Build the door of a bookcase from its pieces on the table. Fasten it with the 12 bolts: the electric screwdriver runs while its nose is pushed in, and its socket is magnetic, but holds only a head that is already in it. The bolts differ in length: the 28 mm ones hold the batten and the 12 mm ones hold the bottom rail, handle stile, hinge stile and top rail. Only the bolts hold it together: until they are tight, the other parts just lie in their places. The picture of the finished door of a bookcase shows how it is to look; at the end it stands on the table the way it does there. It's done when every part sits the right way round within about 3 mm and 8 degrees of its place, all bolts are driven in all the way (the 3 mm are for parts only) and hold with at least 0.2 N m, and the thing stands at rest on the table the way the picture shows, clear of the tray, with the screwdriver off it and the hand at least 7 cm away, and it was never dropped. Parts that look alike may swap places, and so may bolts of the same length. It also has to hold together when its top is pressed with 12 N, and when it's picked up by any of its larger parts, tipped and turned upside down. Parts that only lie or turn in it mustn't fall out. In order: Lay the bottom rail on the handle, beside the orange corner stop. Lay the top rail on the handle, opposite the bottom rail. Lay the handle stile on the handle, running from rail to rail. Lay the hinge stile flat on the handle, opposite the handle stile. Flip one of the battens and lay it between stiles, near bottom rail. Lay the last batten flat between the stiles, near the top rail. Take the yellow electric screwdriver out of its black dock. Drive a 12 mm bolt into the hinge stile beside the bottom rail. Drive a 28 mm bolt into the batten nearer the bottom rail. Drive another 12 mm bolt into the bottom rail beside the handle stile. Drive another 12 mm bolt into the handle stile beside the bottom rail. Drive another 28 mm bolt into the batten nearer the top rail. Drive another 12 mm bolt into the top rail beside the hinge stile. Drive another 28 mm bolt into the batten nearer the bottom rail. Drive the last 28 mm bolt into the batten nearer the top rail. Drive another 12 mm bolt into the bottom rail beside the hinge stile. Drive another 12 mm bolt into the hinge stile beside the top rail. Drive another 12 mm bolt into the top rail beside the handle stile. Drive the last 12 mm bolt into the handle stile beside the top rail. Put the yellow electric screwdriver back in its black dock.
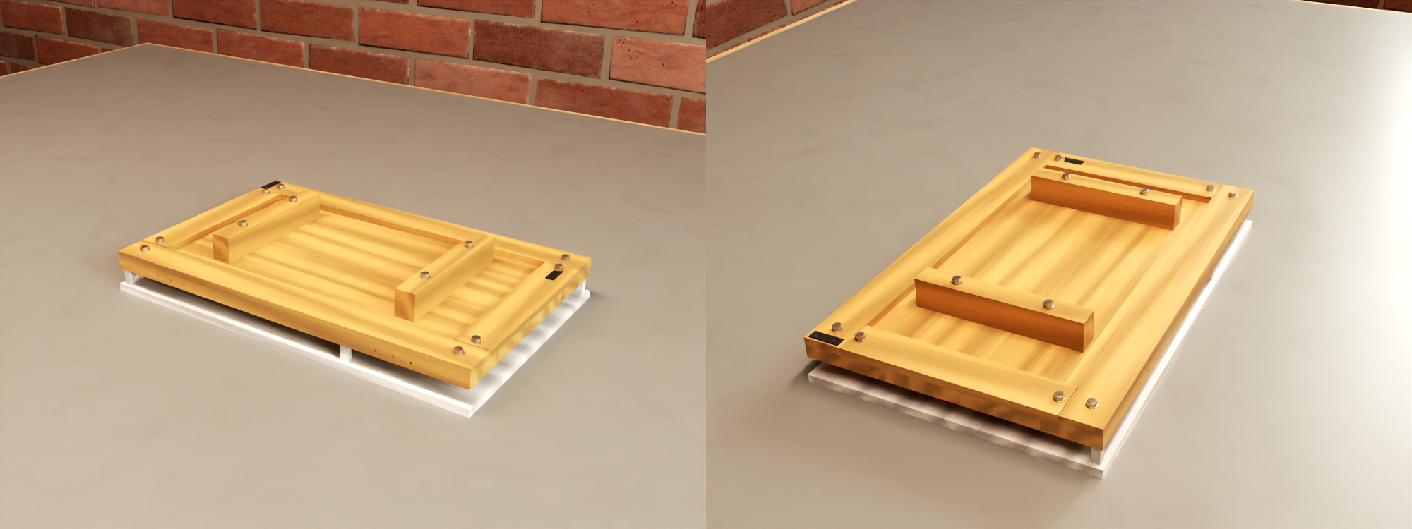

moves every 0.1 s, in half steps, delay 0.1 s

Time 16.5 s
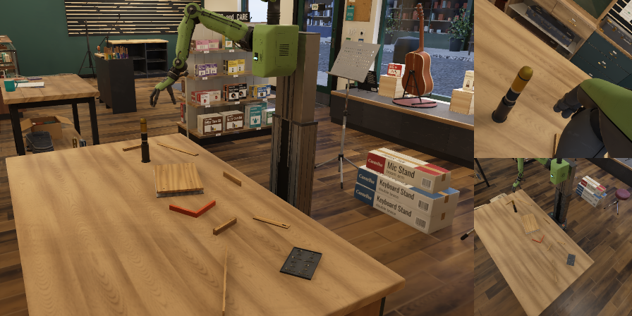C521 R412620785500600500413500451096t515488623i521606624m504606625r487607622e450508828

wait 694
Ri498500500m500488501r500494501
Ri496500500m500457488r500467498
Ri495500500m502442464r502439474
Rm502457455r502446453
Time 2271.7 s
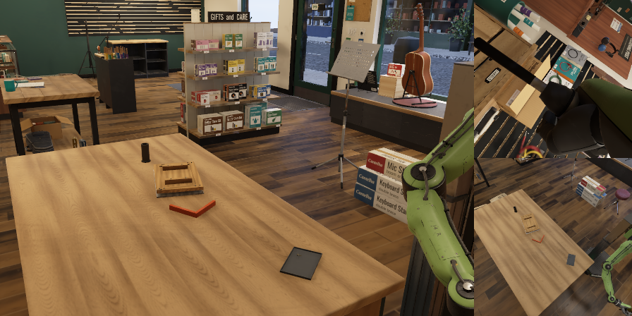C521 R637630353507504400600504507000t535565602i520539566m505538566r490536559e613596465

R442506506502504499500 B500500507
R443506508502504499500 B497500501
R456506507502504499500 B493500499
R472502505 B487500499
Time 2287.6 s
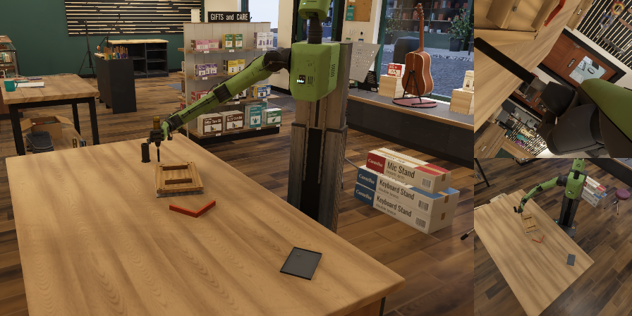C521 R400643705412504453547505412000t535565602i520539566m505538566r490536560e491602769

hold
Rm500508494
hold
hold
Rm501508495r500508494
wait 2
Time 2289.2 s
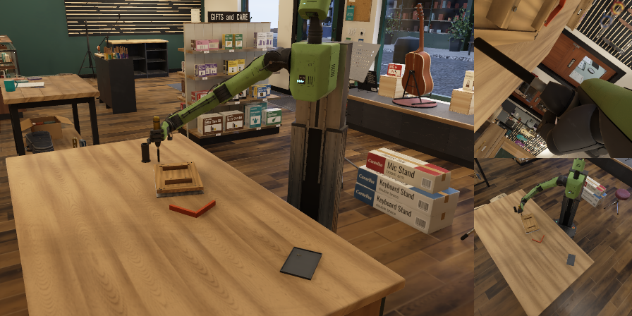C521 R400643705412504453547505412000t535565602i520539566m505538566r490536559e491602769

hold
hold
hold
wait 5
Rr499508495
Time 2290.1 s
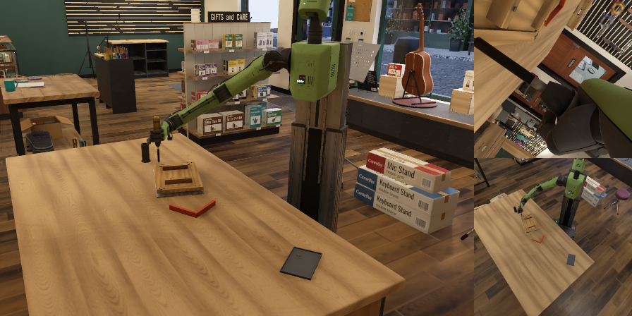C521 R400643705412504453547505412000t535565602i520539566m505538566r490536559e491602769

Ri501508492
hold
hold
hold
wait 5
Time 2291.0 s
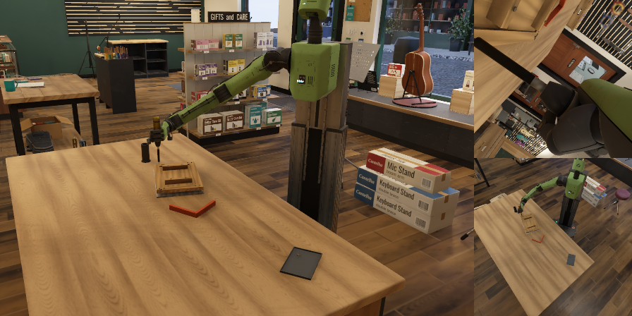C521 R400643705412504453547505412000t535565602i520539566m505538566r490536560e491602769

hold
Ri500508492
hold
hold
hold
hold
Rr499508494
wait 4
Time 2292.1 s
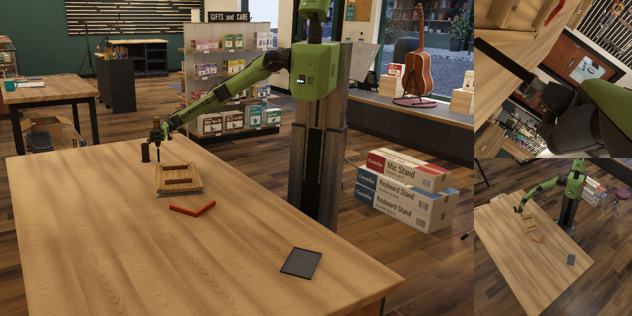C521 R400643705412504453547505412000t535565602i520539566m505538566r490536559e491602769

hold
Ri501508492
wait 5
Rr500508494
hold
hold
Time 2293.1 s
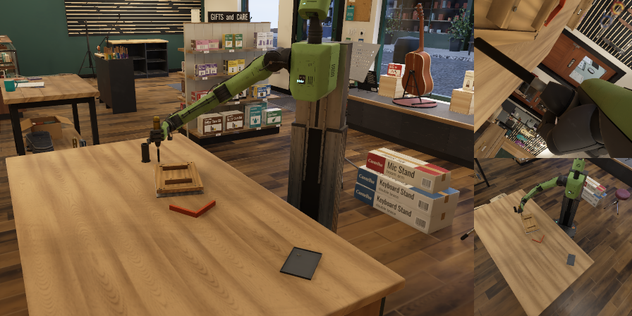C521 R400643705412504453547505412000t535565602i520539566m505538566r490536559e491602769

hold
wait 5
Rr499508494
hold
hold
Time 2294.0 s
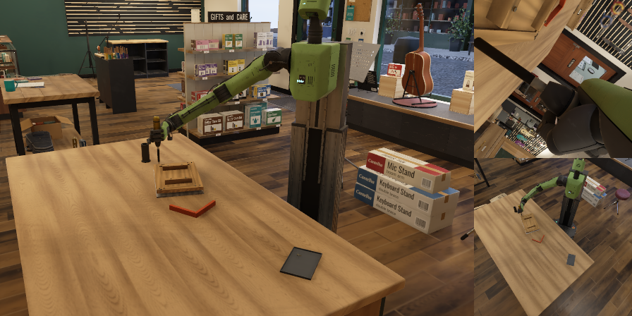C521 R400643705412504453547505412000t535565602i520539566m506538566r491536559e491602769

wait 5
Ri501508491
hold
hold
Rr499508495
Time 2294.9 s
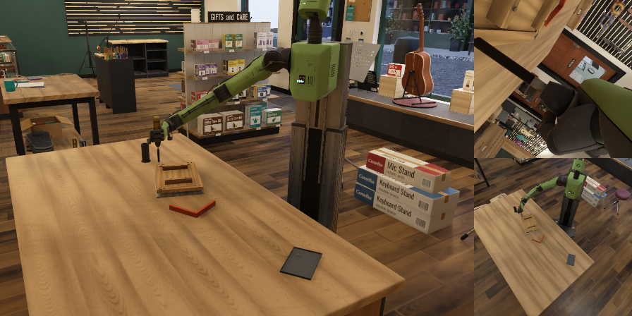C521 R400643705412504453547505412000t535565602i520539566m506538566r490536559e491602769

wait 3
Rm499508494
hold
hold
Ri501508492
hold
hold
Rm500508495
hold
hold
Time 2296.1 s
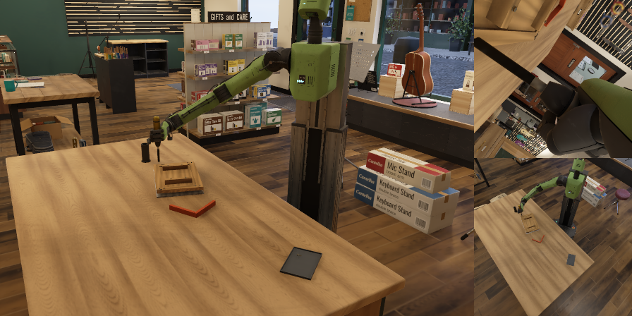C521 R400643705412504453547505412000t535565602i520539566m505538566r490536560e491602769

Rr499508494
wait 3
Rm500508495
hold
hold
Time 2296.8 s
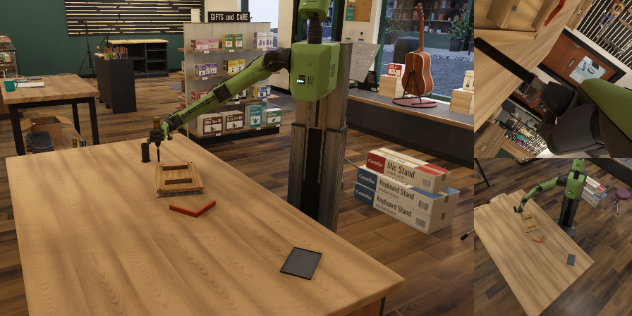C521 R400643705412504453547505412000t535565602i520539566m505538566r490536559e491602769

hold
hold
Ri500508492
Rm501508494r500508494
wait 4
Rm499508495
Ri501508492
hold
Rr499508495
hold
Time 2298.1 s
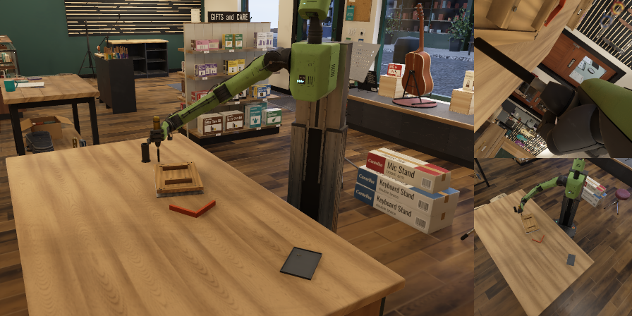C521 R400643705412504453547505412000t535565602i520539566m505538566r491536559e491602769

hold
hold
hold
hold
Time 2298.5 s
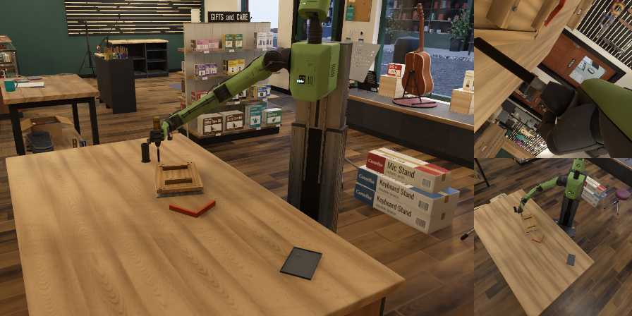C521 R400643705412504453547505412000t535565602i520539566m505538566r490536560e491602769

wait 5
Rr499508494
hold
hold
hold
hold
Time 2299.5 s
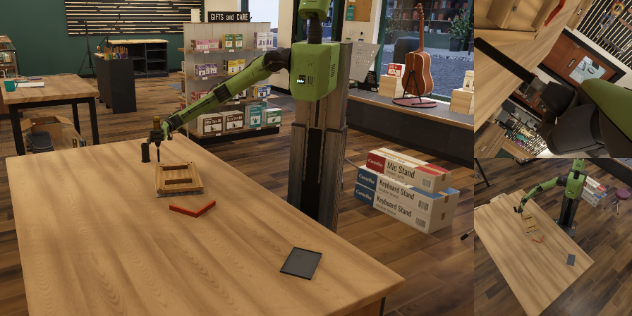C521 R400643705412504453547505412000t535565602i520539566m505538566r490536559e491602769

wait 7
Rm500508494
hold
hold
hold
hold
hold
hold
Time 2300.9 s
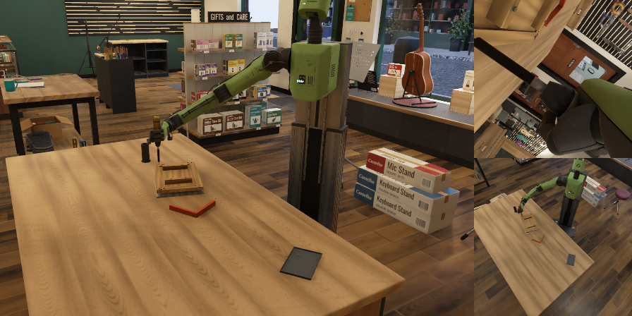C521 R400643705412504453547505412000t535565602i520539566m505538566r490536559e491602769

hold
Rm500508495
hold
hold
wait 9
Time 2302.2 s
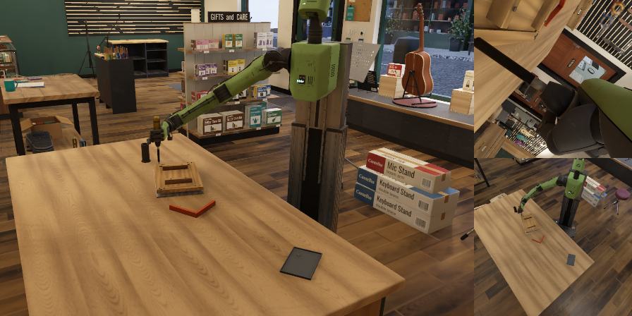C521 R400643705412504453547505412000t535565602i520539566m506538566r490536559e491602769

hold
Ri501508491
hold
hold
hold
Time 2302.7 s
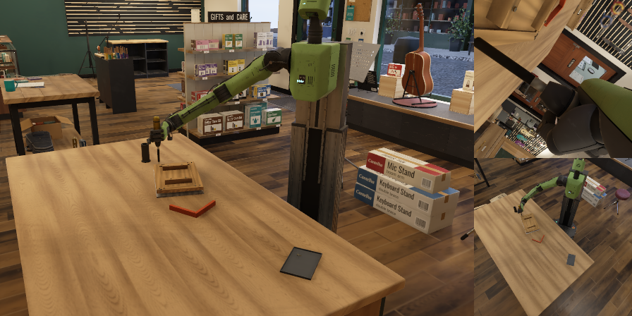C521 R400643705412504453547505412000t535565602i520539566m506538566r490536559e491602769

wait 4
Rr500508494
R503500503
R504504509499498498500
R505506513
R507504512498498501500
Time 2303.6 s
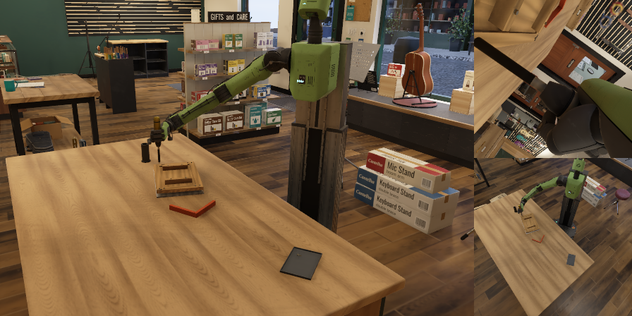C521 R400644706412504452548504412000t535565602i520539566m506538566r491536559e491602769

R506502508
R504500505
hold
Rr499508495
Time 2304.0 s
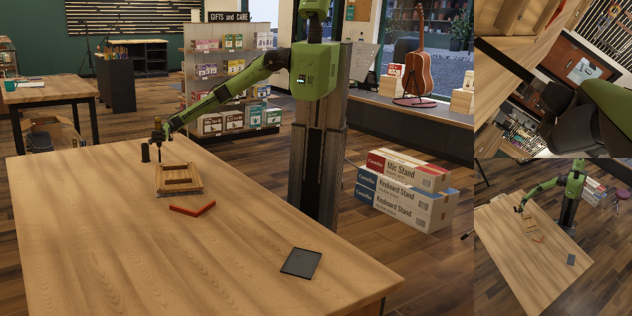C521 R401644707413503452548504413000t535565602i520539566m506538566r491536559e491603769

Ri500508492
hold
R500498500
hold
hold
hold
hold
hold
hold
Ri501508492r499508494
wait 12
Ri501508491
hold
hold
Rm499508494
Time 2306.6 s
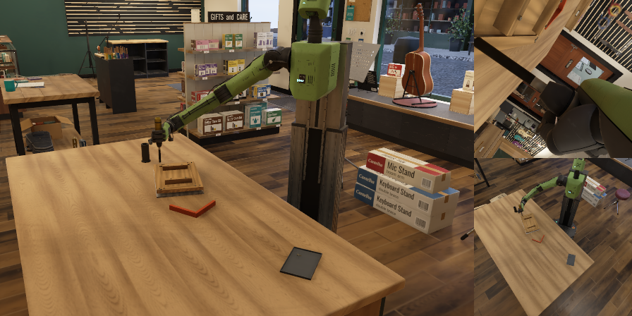C521 R401644707412503452548504413000t535565602i520539566m505538566r490536559e491603769

hold
hold
hold
hold
hold
Rm500508495
Ri501508492
hold
hold
Rm500508494
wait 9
Rm501508495
hold
hold
Ri500508492m500508495
hold
hold
hold
Rm499508495
hold
hold
hold
hold
hold
Ri501508492
hold
hold
hold
hold
Rm500508494
hold
hold
hold
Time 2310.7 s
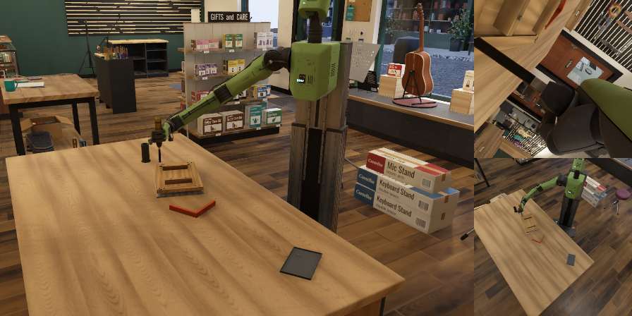C521 R401644707412503452548504413000t535565602i520539566m505538566r490536559e491603769

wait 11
Rm500508495
hold
R500498500502498499500
R500500500
R500500500501500497500
hold
hold
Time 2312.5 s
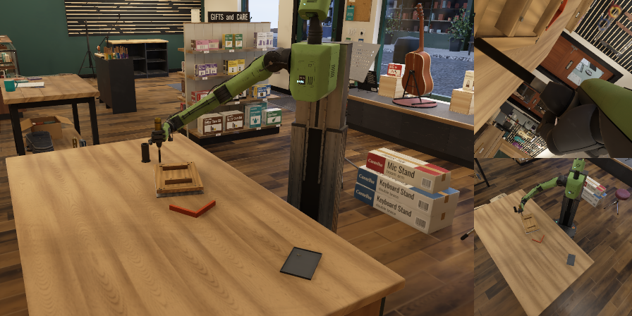C521 R401645707413504451549504413000t535565602i520539566m505538566r490536559e491603769

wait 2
R501500502
hold
R502500499i501508491r500508494
hold
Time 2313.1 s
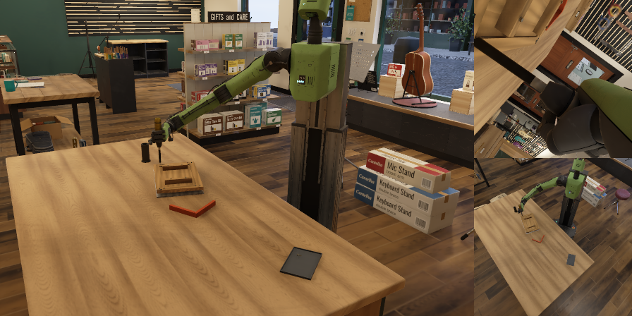C521 R401645708413504451549504413000t535565602i520539566m505538566r490536559e491603769

R502500499500502500500
hold
hold
hold
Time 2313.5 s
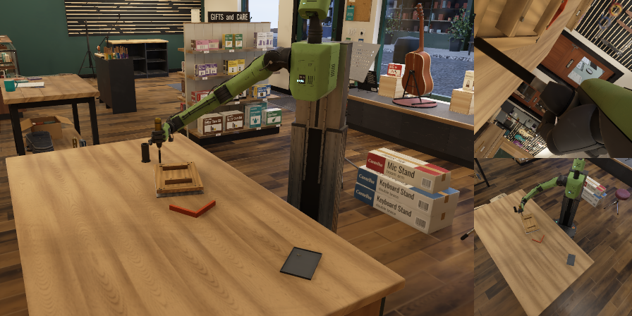C521 R401645708412503452548504412000t535565602i520539566m505538566r491536559e491603769

hold
Rr499508495
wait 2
R500500500
R500502500
R500504500501502497500
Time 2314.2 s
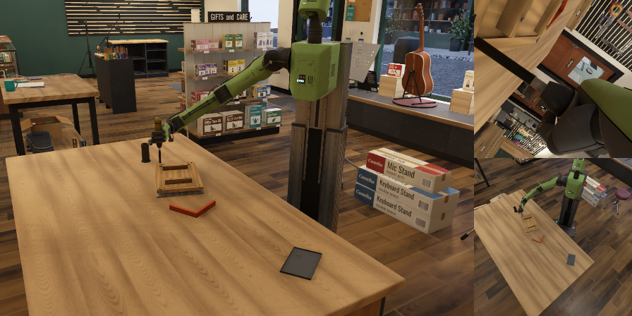C521 R401645708412503452548504412000t535565602i520539566m505538566r490536560e491603768

R500506500i501508492
R500504500502502499500
R498504501
R498502501500504500500r499508494
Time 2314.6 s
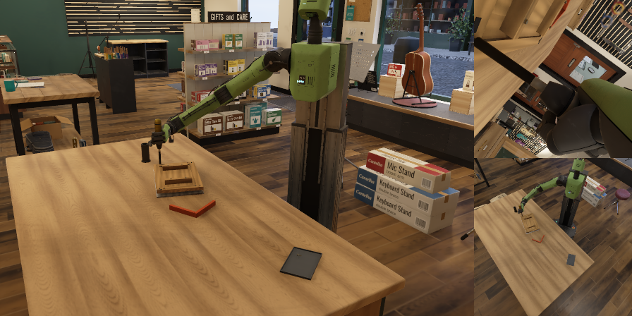C521 R401647708412504453547505412000t535565602i520539566m505538566r490536560e492604768

R500504500
R500506500
R500506500500502500500m500508494
hold
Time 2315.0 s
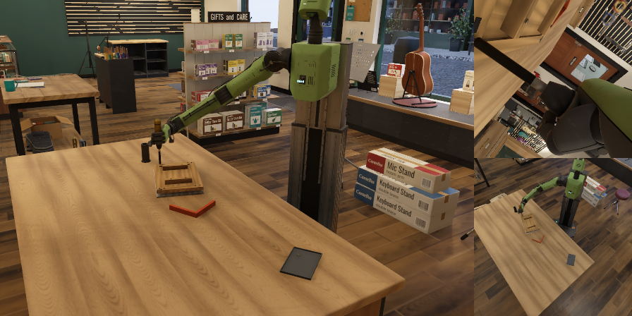C521 R401647708411504455546504411000t535565602i520539566m505538566r490536560e492605768

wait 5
R501506502
hold
R500506500
hold
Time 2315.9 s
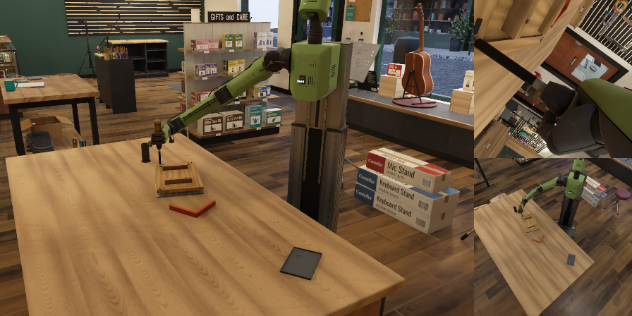C521 R401647708411505455545504411000t535565602i520539566m505538566r490536559e492605768

hold
hold
hold
hold
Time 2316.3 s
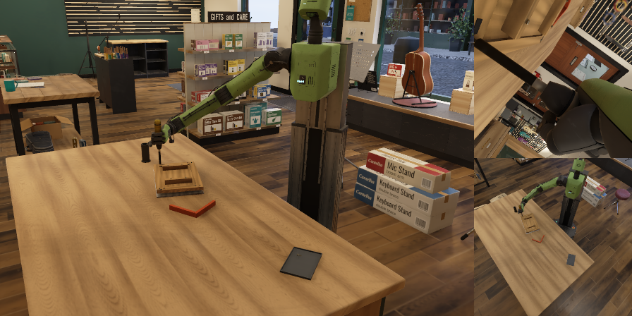C521 R401647708411505455545504411000t535565602i520539566m505538566r490536559e492605768

R500506500i500508491
R500506500498502501500
hold
R499506503m500508495
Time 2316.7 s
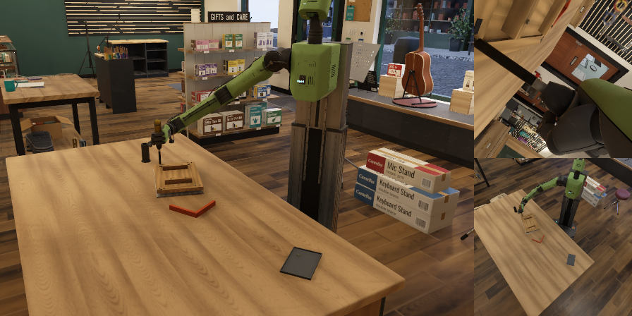C521 R401647708411505455545504411000t535565602i520539566m505538566r490536559e492605768

Ri501508492
R500506500
R500506500
hold
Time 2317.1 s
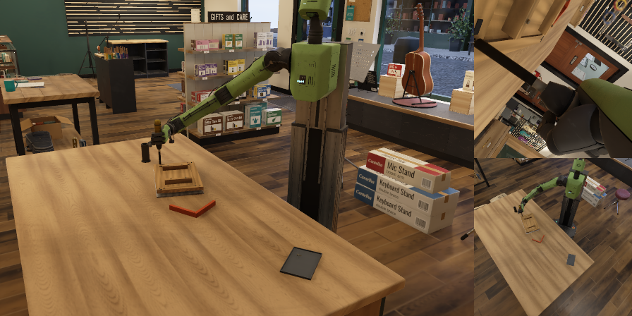C521 R401648708411505455545504411000t535565602i520539566m505538566r490536560e492605768

R500508500r500508494
hold
hold
R500506500500502500500
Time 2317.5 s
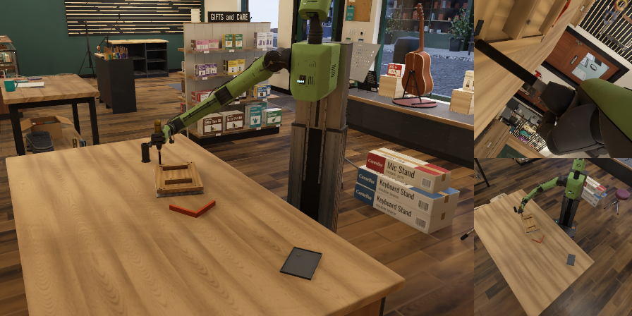C521 R401648708411505456545504411000t535565602i520539566m505538566r490536560e492605768

hold
hold
R501506502
hold
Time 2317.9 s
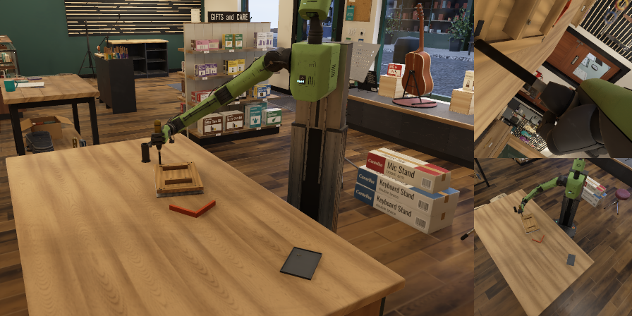C521 R400648708410505456544504411000t535565602i520539566m505538566r491536559e492605768

R500506500
hold
R500508500
hold
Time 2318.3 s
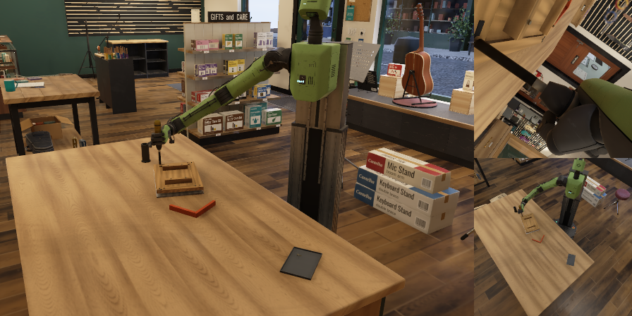C521 R400648708410505456544504410000t535565602i520539566m505538566r491536559e492605768

hold
Ri501508492
hold
R500506500499502503500r499508494
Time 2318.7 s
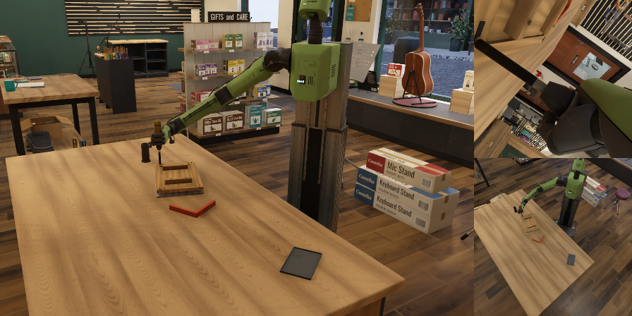C521 R400648708410505456544504410000t535565602i520539566m505538566r491536559e492605768

hold
R501508502
hold
hold
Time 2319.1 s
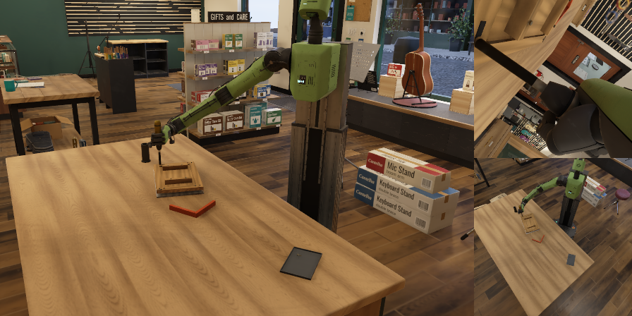C521 R401648708410505456544505410000t535565602i520539566m505538566r490536559e492605768

hold
hold
R500508500
hold
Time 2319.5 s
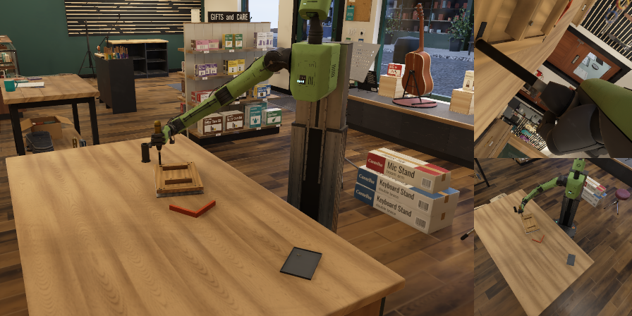C521 R400649708410505456544505410000t535565602i520539566m505538566r490536559e492605767

hold
hold
hold
Rm500508494
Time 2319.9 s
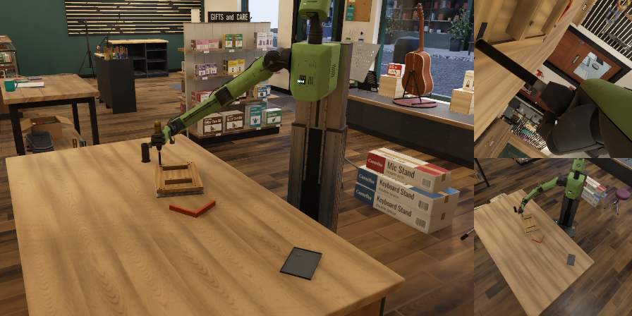C521 R401649708410505457544505410000t535565602i520539566m505538566r490536560e492606767

R498506501498502501500
hold
hold
hold
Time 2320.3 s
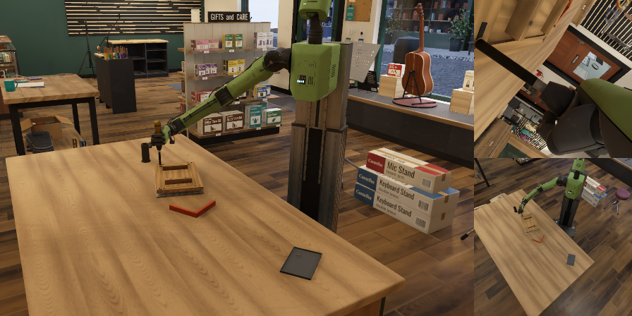C521 R400649708410505457544504410000t535565602i520539566m505538566r490536560e492606767

hold
Ri501508491
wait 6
R500504500
R502500499499498503500
R502496499
